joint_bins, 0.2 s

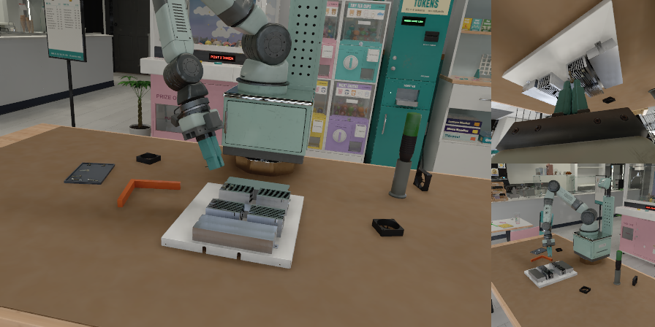R joints 55 49 36 131 9 10 -105, 355 -73 115, 17 43 -89, -93 37 1, 6. Camera 1210 152 428, -93 -17 -33, -20 98 7

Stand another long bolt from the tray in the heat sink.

139 153 142 118 122 156 92 9
